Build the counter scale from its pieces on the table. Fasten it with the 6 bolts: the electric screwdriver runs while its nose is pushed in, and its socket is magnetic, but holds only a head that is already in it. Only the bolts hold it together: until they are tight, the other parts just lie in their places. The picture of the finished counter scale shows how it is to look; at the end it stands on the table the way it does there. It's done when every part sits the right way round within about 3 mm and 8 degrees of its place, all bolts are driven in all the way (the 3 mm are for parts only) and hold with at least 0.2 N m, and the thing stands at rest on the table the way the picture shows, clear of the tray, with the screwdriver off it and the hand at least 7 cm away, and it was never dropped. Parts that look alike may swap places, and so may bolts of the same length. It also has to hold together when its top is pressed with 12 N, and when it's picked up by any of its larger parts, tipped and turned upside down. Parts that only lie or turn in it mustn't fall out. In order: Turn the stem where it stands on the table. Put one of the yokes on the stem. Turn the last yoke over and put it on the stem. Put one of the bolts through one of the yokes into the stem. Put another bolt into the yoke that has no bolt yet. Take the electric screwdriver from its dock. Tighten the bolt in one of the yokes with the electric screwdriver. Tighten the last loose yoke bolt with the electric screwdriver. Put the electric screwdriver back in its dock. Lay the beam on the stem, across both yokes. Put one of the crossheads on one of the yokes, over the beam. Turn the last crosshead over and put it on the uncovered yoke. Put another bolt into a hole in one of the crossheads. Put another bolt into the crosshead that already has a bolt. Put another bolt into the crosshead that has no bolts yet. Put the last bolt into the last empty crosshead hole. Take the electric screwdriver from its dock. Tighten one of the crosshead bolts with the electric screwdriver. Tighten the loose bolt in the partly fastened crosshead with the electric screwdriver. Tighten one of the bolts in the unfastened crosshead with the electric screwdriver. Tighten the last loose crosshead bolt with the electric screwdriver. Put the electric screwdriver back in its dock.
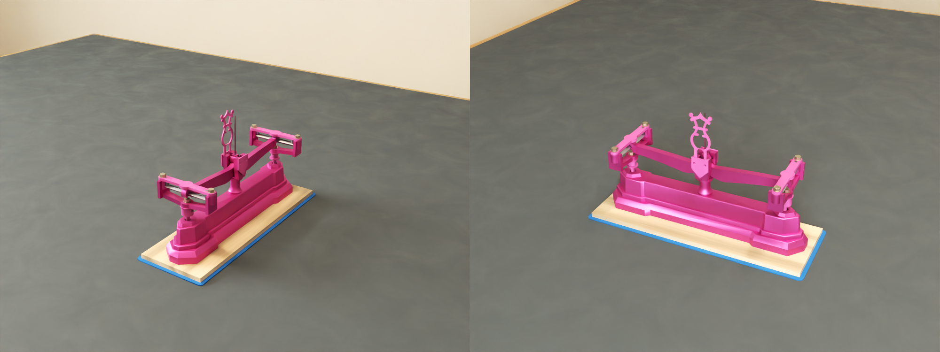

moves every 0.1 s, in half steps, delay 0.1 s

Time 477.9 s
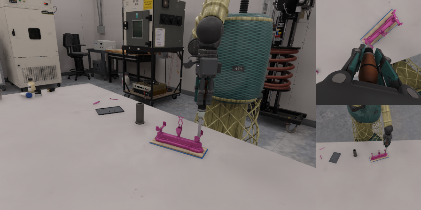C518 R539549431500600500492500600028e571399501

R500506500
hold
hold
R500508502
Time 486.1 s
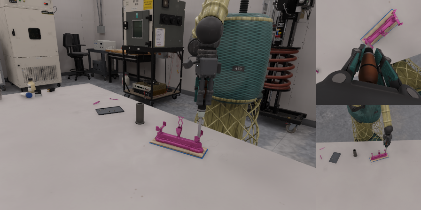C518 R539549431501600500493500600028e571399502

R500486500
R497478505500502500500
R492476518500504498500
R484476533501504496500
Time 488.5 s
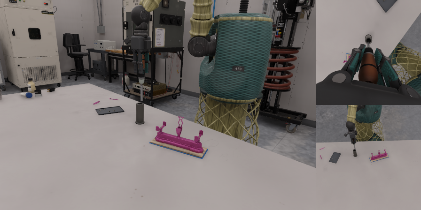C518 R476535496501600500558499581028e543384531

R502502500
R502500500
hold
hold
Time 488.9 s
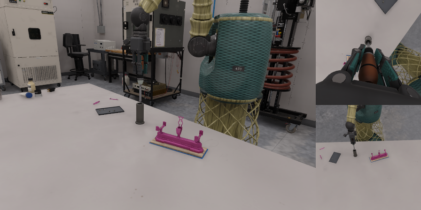C518 R476536496501600500559499581028e543384531

hold
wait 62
R500500500
R500504500
R500510500
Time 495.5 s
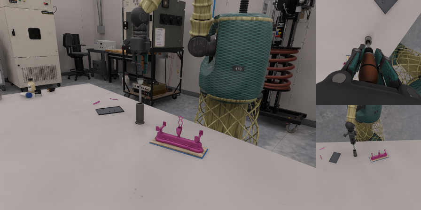C518 R476536496501600500559499581028e542384530

R500518500
R500530498
R501540498
R501548498
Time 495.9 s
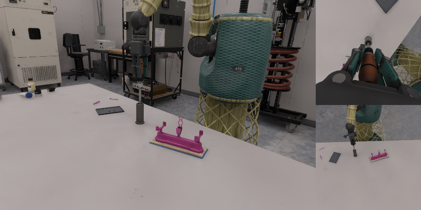C518 R475542496501600500559499581028e536387527

R500554500
R500554500
R500554502
R500546502
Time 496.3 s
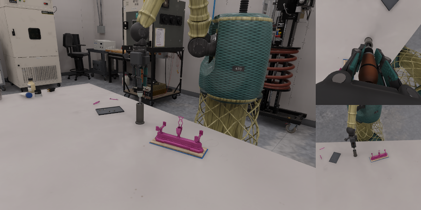C518 R475554496501600500559499581028e525392521

R502536500
R502524501
R502516501
R502508501
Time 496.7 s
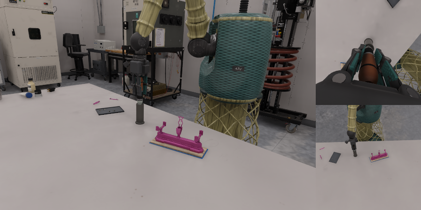C518 R475562496501600500559499581028e519395518

hold
hold
hold
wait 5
R501500498500500500522
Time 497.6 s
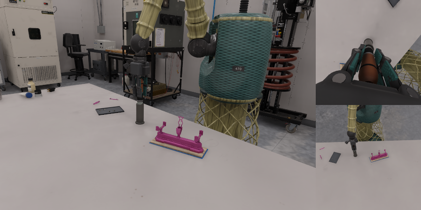C518 R475563496501600500559499581028e519395517

hold
hold
R500500502
hold
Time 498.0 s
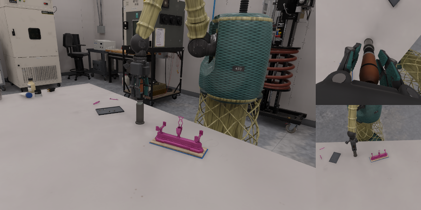C518 R475563496501600500559499581050e519395517

hold
hold
R500494500
R500486500
R500472502
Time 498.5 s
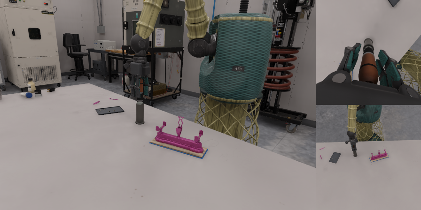C518 R475562496501600500559499581050e520395518

R502460501
R502450500
R502442500
R502440500
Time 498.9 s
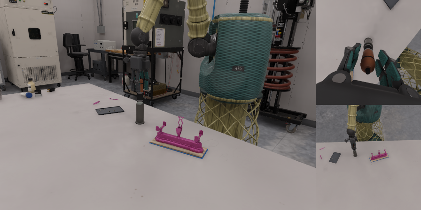C518 R475553496501600500559500581050e530390523

R501442498
R500446498
R500452498
R500464500
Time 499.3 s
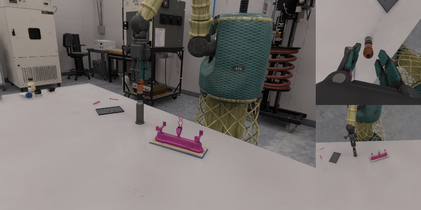C518 R476541496500600500559500581050e540385528

R498478500
R498490500
hold
hold
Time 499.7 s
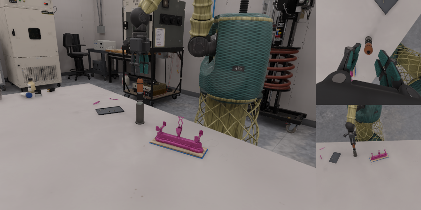C518 R475536496501600500559499581050e543385529

hold
hold
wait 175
R507500494500504500500
R515504486500510500500
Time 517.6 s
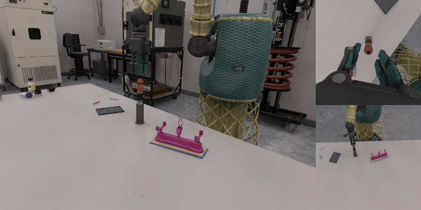C518 R476536496501600500559499580050e543385529

R529512470500524498500
R540518453500536498494e535518450
R545530441502546500500
R547538434502556501484
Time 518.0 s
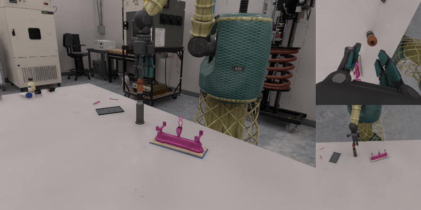C518 R484541486502600501578498562044e551389517

R542546431500562502500e549546415
R536554431500562502492
R530560432498562500500
R530562432498562500495e525554428
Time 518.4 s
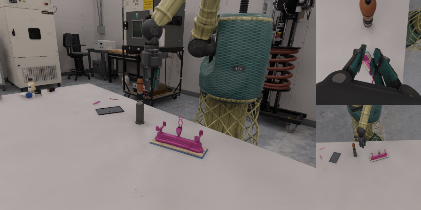C518 R492553471501600501598499520025e562401497

R530564432499562502500e503544446
R532564430497562503500e491540455
R531564436496560501500e489538455
R528564441498554500500e480536460
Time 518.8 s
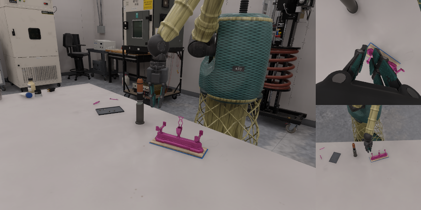C518 R499567457500600501596500473018e563412485

R521556453498542500500
R515546469498528500500e490532469
R508530483498516500500
R503516495
